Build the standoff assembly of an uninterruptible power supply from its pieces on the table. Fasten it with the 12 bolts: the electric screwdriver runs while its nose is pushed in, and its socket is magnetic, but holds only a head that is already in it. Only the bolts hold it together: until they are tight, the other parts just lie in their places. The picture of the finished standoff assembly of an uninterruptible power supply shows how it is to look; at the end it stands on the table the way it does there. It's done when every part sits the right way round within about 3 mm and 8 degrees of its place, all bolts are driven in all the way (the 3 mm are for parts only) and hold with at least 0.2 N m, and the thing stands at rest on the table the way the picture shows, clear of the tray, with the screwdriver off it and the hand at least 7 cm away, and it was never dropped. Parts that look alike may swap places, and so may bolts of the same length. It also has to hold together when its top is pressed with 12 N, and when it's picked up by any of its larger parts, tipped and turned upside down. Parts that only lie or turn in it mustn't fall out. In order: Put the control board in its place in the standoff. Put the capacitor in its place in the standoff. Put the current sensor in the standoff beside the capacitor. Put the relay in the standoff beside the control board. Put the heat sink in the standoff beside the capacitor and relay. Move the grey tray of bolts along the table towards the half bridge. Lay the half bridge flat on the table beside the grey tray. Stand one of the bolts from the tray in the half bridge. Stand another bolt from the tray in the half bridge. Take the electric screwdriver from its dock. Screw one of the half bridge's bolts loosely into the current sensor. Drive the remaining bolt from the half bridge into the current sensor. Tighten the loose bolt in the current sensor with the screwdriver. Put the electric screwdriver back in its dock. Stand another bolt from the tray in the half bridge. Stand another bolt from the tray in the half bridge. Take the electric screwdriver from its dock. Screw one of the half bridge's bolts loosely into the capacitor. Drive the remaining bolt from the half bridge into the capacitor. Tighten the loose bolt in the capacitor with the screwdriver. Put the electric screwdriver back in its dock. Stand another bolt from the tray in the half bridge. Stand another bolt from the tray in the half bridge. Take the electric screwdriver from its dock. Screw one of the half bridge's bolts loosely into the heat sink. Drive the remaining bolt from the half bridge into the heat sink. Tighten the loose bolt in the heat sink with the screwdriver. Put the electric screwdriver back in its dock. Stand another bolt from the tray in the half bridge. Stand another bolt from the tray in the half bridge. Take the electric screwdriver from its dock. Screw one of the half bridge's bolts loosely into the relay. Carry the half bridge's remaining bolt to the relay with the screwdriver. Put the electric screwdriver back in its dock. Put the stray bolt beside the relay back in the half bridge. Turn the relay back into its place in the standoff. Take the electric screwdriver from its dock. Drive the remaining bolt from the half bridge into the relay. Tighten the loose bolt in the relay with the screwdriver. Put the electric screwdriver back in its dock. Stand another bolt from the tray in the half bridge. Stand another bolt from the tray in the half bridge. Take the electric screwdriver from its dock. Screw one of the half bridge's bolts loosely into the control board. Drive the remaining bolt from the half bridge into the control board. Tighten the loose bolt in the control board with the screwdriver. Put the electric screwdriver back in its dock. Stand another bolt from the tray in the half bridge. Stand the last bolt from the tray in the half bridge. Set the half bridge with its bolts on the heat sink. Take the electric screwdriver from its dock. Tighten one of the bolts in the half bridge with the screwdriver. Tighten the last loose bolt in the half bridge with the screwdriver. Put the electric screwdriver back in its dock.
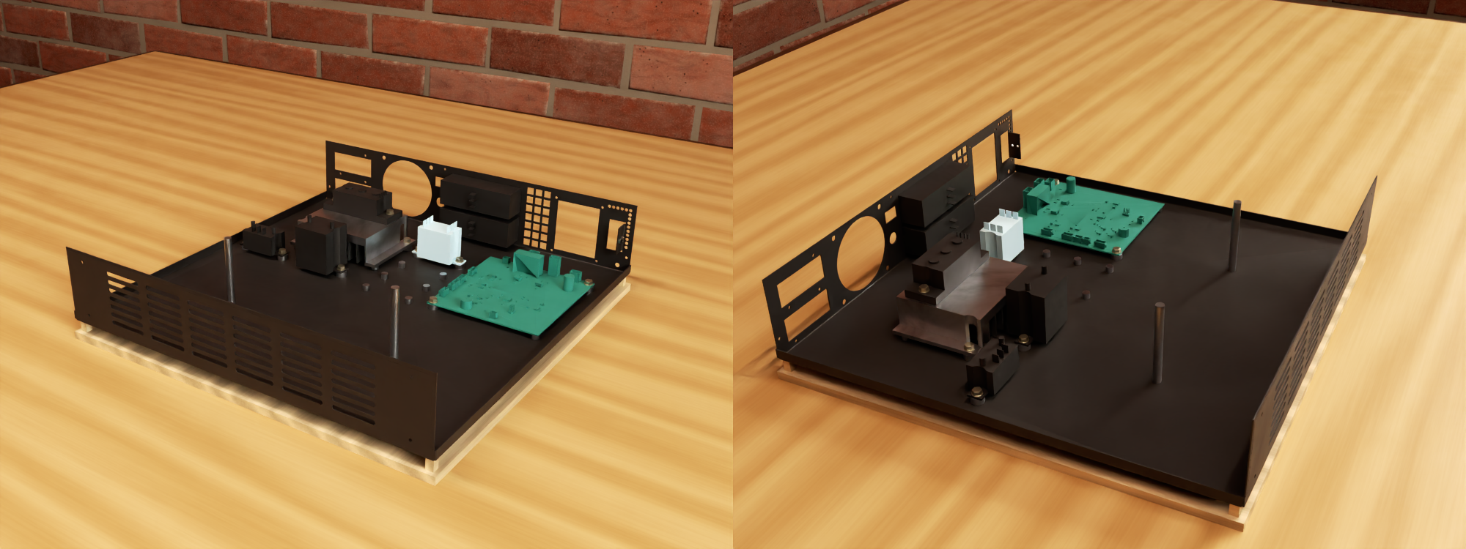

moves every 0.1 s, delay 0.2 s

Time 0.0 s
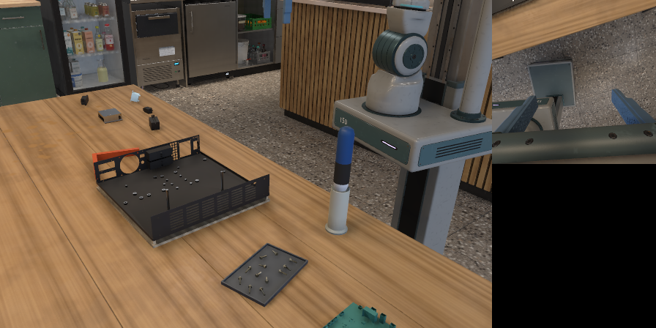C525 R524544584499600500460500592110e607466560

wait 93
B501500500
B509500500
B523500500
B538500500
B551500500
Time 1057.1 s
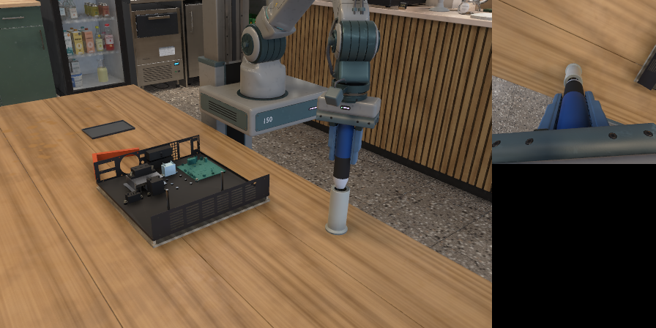C525 R549594451500600499411500546032e550501532

R500470500
R500469500
R499470501
R499469501
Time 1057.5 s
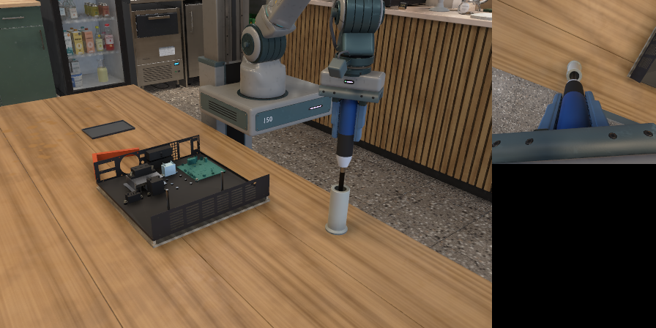C525 R550580451500600499411500545032e550497535

R497471502500499500500
R492474503500498500500
R484479507500495500500
R475485513500492500500
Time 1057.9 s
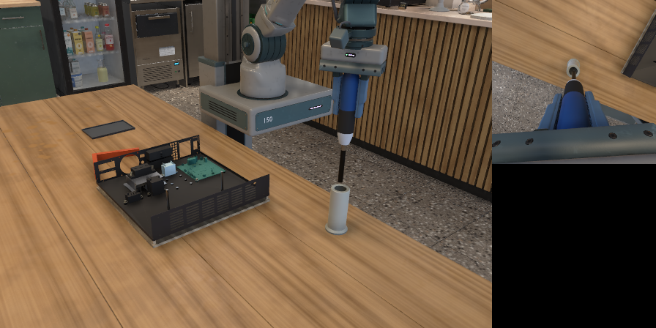C525 R549569452500600499411500545032e548494538

R465493519500489500500
R457498523500487500500
R452500524500485500500
R450500525500485500500
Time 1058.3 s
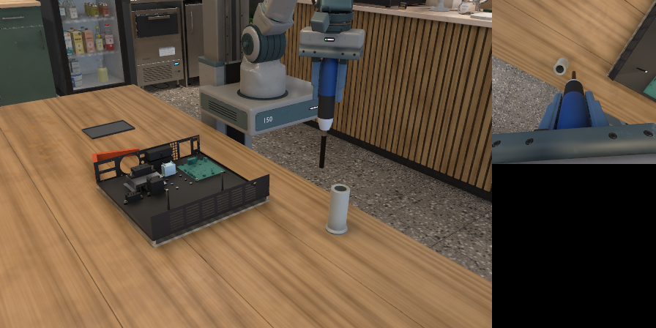C525 R537564457500600499406501533032e542488543

R450501526501485501500
R450502526501485501500
R452502525500484500500
R452502525500484500500
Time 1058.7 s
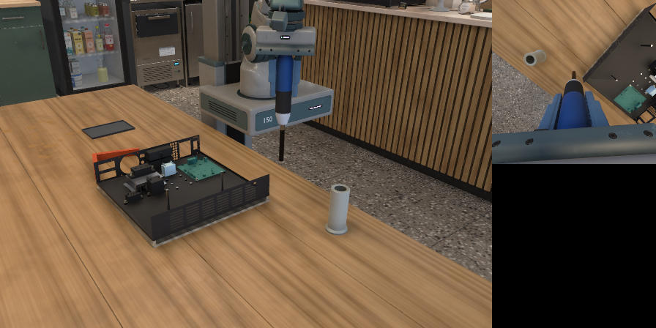C525 R517565467500600499401500512032e533481550

R452502525500485500500
R451502525500485500500
R450503525500485500500
R450503525500484501500
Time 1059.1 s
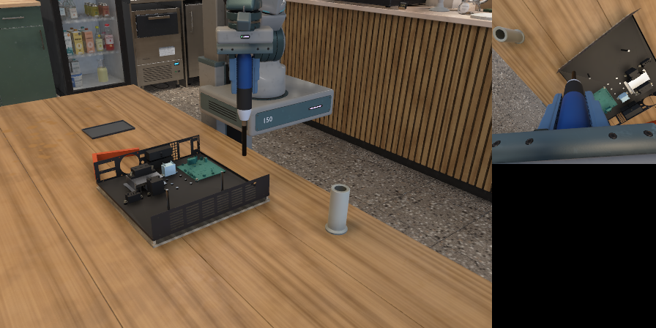C525 R497566477500600499400500490032e524477555

R450503525500484501500
R450502525501485500500
R450502525500485500500
R450502525500485500500
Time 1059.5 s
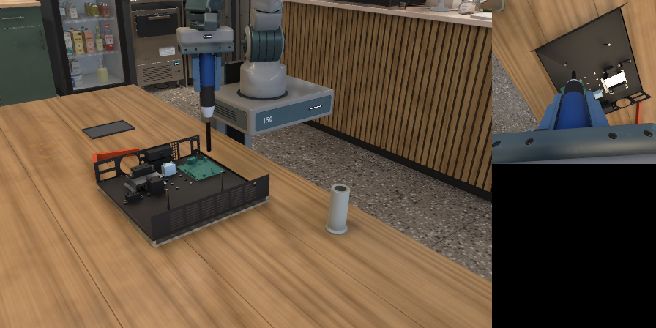C525 R479568486500600499404499471032e516475559

R451502526500485500500
R454503524500486500500
R462507519500488501500
R474511514500491501500
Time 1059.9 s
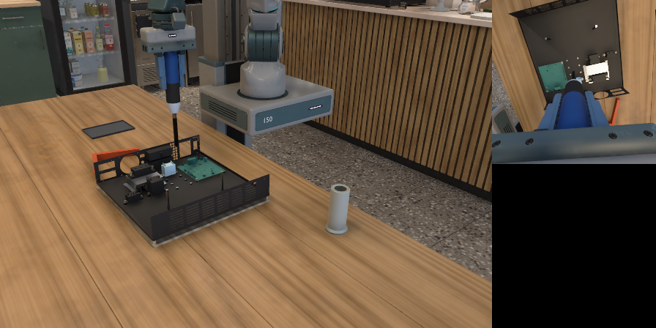C525 R456569498501600499414500449032e509474560

R487516508
R495518503500498500500
R499515501
R500509500
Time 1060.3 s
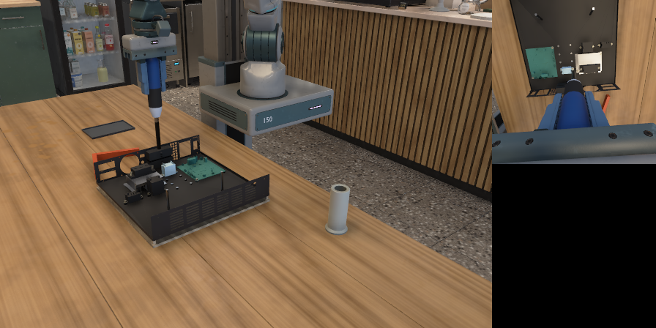C525 R447575503500600499420499440032e504476558

R500503500
hold
hold
hold
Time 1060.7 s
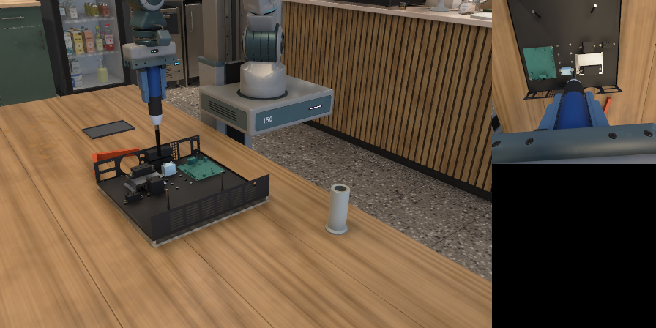C525 R447579503500600499420500440032e503477556

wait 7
R497500499
R493502497e499505491
R489505494
R489507492
R492508495
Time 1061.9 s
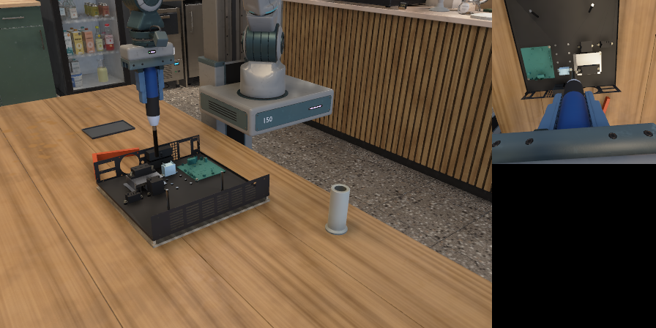C525 R445579502500600499420499440032e503478554

R496508498
R499506499
R500504500
R501503500
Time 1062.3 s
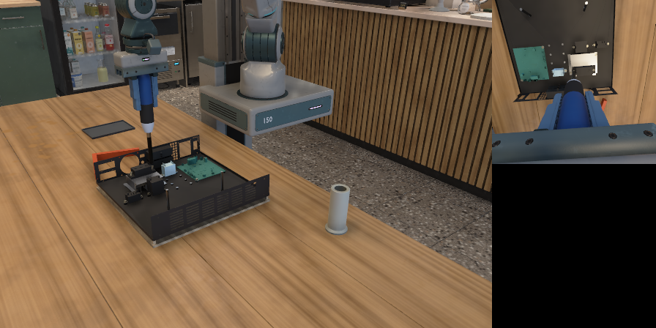C525 R442583500500600499420499440032e501480550

R501503501
R501503500
R500503500
R500503500
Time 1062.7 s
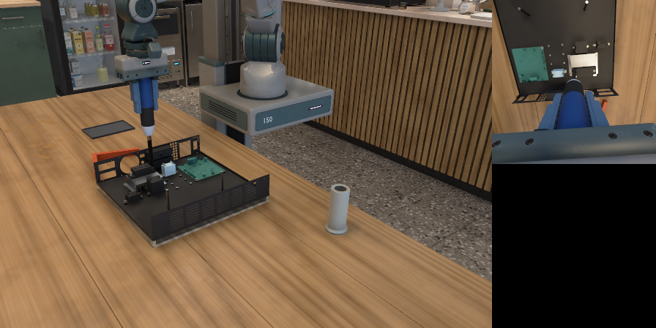C525 R442585500500600499420499440032e500481549

R501502501
R500503501
R500503500
R500503500
